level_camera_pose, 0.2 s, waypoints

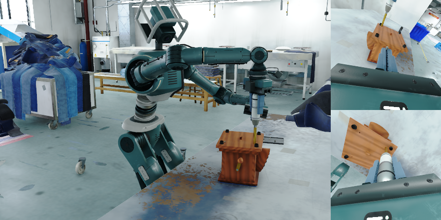R 341 319 1280, 1 100 -1, 43 -1 -90, 31. L 402 425 1545, -34 17 -93, -94 -17 31, 2. Base. Camera 623, 0 24 97, 100 2 0
R585580570501600499543499410031 L601606636466517407406483531002 B500500500

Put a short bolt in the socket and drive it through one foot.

R585581570500600500543500410000 L598605634467510406406497533005
